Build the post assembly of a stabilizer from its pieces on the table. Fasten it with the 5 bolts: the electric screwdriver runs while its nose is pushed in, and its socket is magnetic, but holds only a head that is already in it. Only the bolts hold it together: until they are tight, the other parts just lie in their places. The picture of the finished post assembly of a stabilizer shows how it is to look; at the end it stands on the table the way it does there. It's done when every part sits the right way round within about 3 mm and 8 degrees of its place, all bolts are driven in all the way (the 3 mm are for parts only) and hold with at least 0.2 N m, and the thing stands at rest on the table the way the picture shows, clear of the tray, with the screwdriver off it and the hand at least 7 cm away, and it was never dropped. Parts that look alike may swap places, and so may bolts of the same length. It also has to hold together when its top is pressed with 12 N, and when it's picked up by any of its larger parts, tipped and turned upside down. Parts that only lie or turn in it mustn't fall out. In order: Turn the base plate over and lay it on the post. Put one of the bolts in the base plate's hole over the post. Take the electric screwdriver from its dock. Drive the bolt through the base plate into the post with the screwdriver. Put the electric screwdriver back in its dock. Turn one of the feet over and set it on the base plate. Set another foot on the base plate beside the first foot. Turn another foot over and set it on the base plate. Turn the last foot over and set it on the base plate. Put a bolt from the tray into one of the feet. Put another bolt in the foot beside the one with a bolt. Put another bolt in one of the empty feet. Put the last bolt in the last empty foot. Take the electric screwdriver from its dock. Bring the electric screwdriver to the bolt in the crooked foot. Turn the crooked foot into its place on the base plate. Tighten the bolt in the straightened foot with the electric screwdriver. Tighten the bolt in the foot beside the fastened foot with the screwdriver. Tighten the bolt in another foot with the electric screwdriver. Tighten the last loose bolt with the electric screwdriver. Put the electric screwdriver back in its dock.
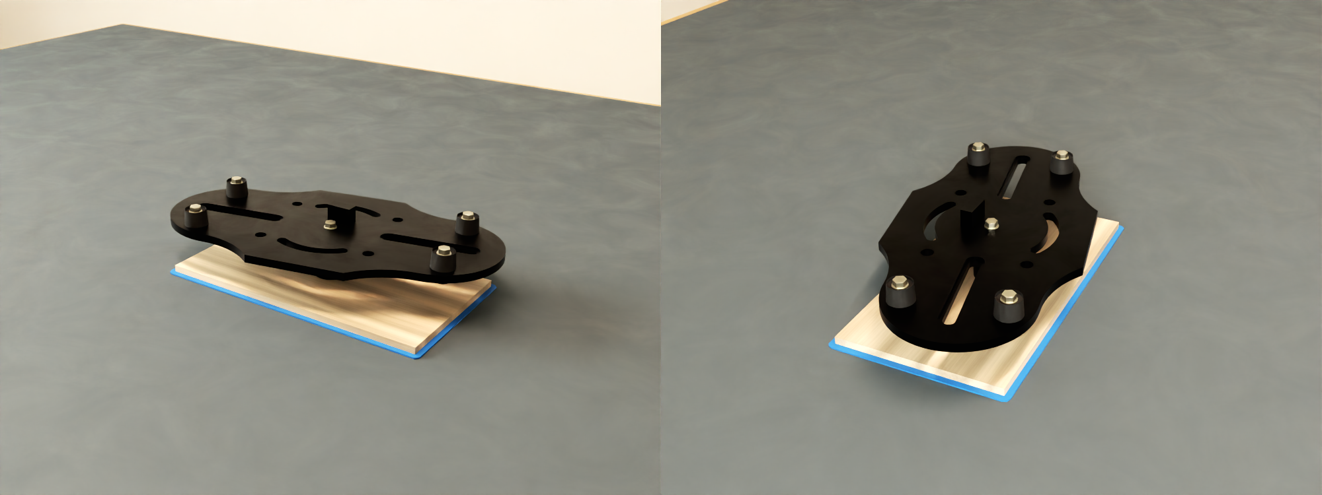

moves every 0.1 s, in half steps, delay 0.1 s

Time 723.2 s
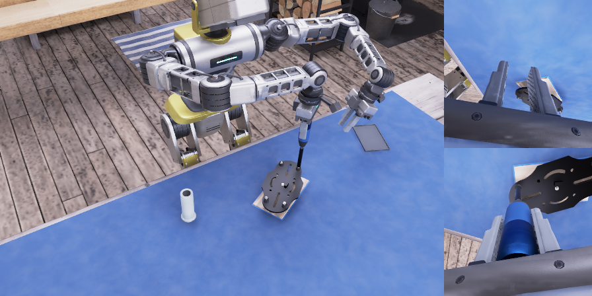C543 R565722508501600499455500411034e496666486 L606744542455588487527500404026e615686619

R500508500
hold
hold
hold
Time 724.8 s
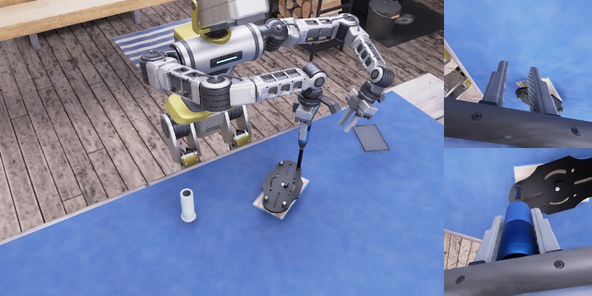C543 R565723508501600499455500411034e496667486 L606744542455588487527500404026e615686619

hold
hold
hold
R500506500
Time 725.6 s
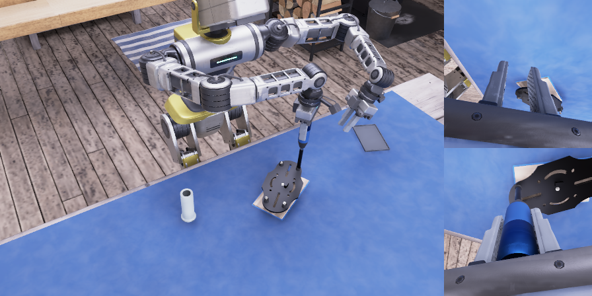C543 R565723508501600499455500411034e496667486 L606744542455588487527500404026e615686619

hold
hold
hold
R500506500
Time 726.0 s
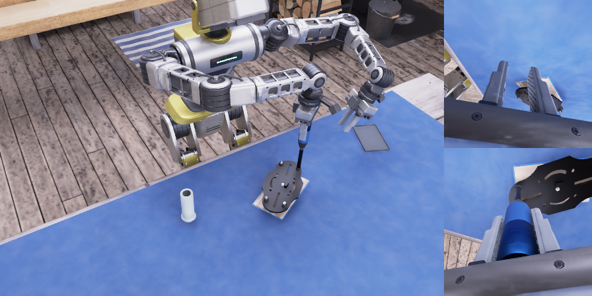C543 R565723508501600499455500411034e496667486 L606744542455588487527500404026e615686619

hold
hold
R500506500
hold
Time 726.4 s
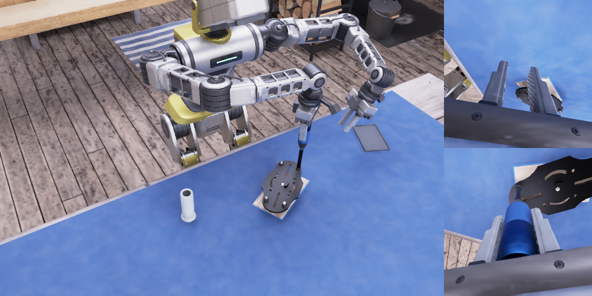C543 R565723508501600499455500411034e496667486 L606744542455588487527500404026e615686619

hold
R500506500
hold
hold
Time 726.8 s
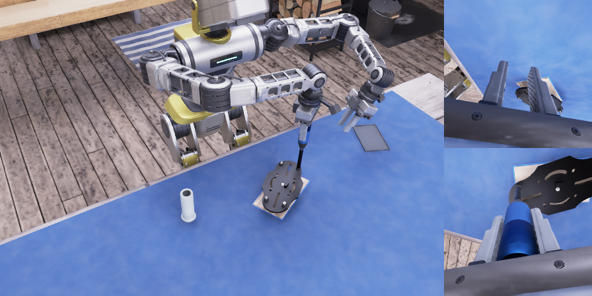C543 R565723508501600499456500410034e496667486 L606744542455588487527500404026e615686619

R500506500
hold
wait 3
R499508502
hold
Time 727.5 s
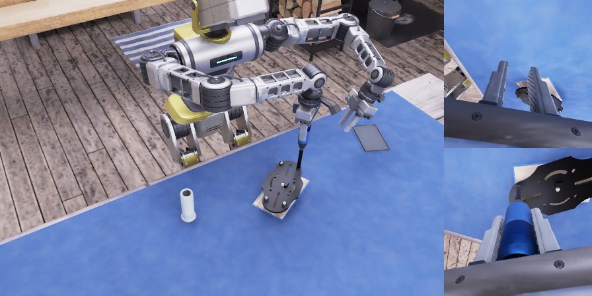C543 R565723508501600499455500411034e496667486 L606744542455588487527500404026e615686619

hold
R500506500
R500508500
hold
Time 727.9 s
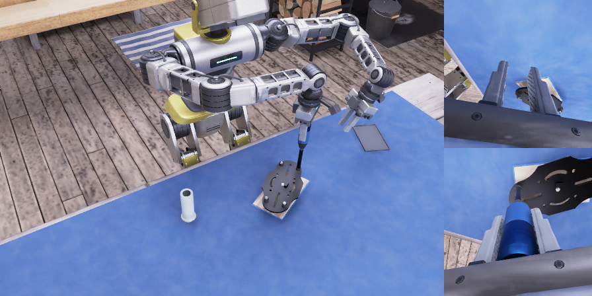C543 R565723508501600499455500411034e496667486 L606744542455588487527500404026e615686619

hold
hold
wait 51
R500504500
R500490500
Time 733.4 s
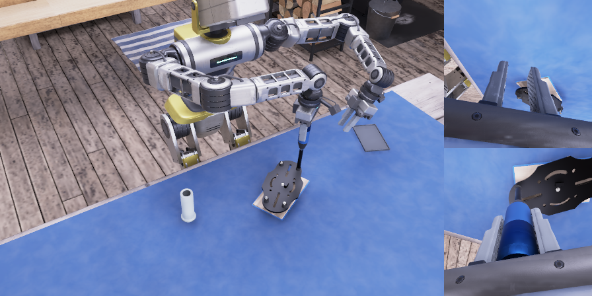C543 R565724509501600499455500411034e496667486 L606744542455588487527500404026e615686619

R499474497
R494462485
R488456468
R473470444
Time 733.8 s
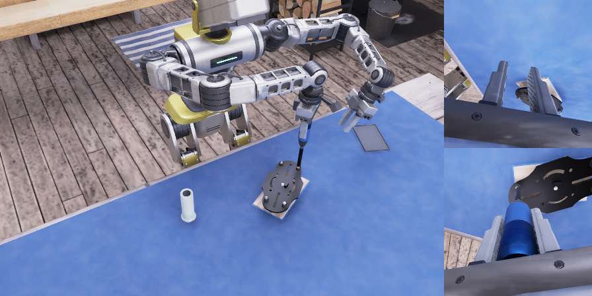C543 R564718506501600499455500411034e494664485 L606744542455588487527500404026e615686619

R462486423
R455494412
R455496412
R455498412
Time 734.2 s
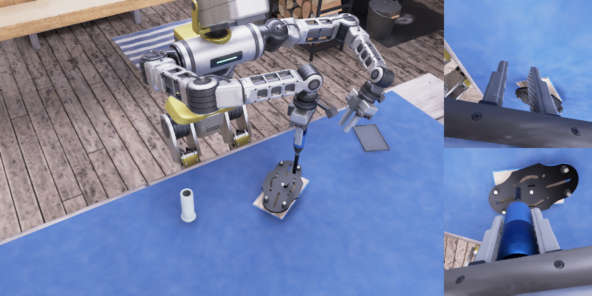C543 R555715488501600499455500411034e483664478 L606744542455588487527500404026e615686619

R457500413
R463502421
R473504437500500500500
R484508459
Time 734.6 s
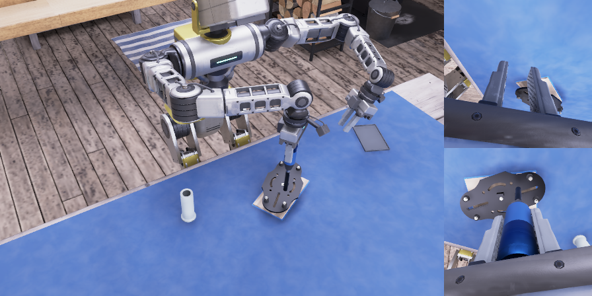C543 R547716473501600500455500411034e474666473 L606744542455588487527500404026e615686619

R491510479
R498506492
R499502497
hold
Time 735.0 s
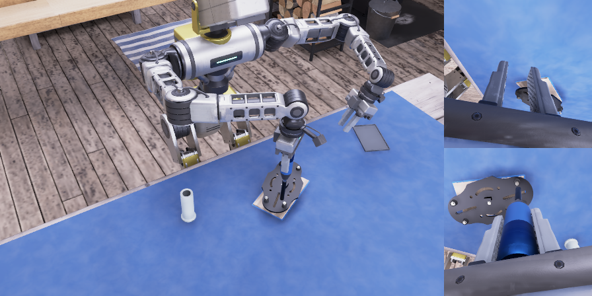C543 R546718468501600500455500411034e473667472 L606744542455588487527500404026e615686619

hold
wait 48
R503498499
R511502497
R514508496
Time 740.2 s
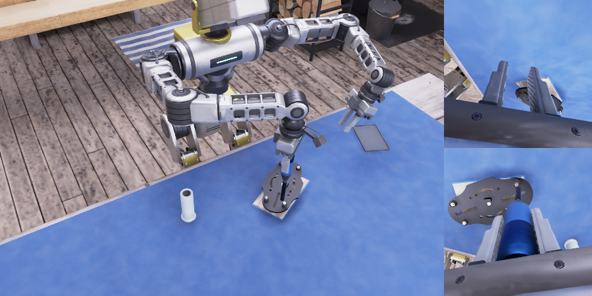C543 R547718468501600500455500411034e474667473 L606744542455588487527500404026e615686619

R510508499
R504506497
R500504500
R499502502500508500500
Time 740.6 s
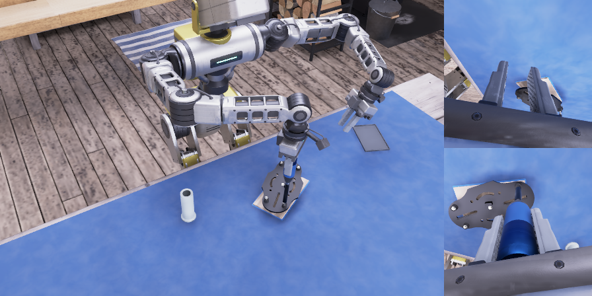C543 R548720468501600500455500411034e476668473 L606744542455588487527500404026e615686619

R499500502500536500500
R500498500500564500500
R500498500500574500500e501488503
R499498502500574500500
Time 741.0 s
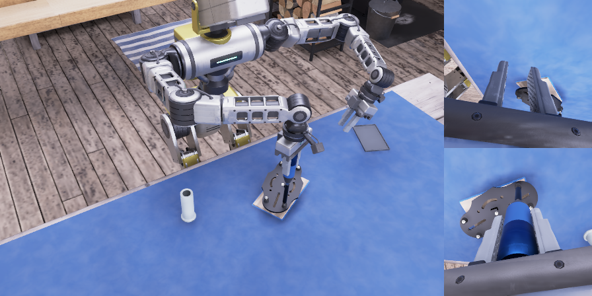C543 R548720468501600499425500434034e476667473 L606744542455588487527500404026e615686619

R499500502500576500500
R498500499500576500500
R498500499500576500500
R500500500500558500500
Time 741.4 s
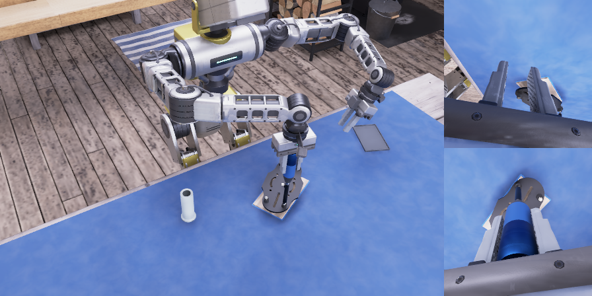C543 R548720468501600499401500484034e475666474 L606744542455588487527500404026e615686619

R500500500500502500500
R500500500502450501500
R500500500500426500500
R500500500500422500500
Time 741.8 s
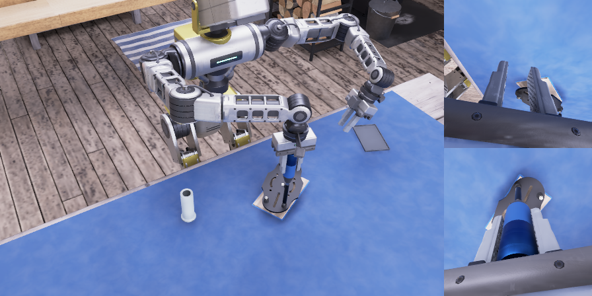C543 R548720468501600499407500463034e475666474 L606744542455588487527500404026e615686619

R500500500500424500500
R500500500502426501500
R502500501502424501500
R502500501500434500500
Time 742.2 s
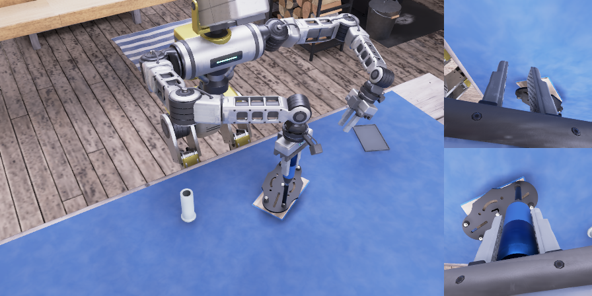C543 R548721468501600500441500419034e476668473 L606744542455588487527500404026e615686619

R500498500498462499500
hold
hold
hold
